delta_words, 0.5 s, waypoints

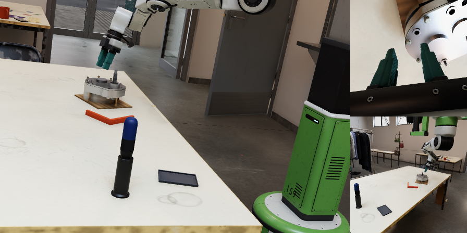R -248 412 2101, -22 96 -19, 65 0 -76, 39. Base. Camera 553, 5 27 96, 99 -17 0

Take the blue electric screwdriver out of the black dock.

R up 14 tipaway 0 open 1 B500499500
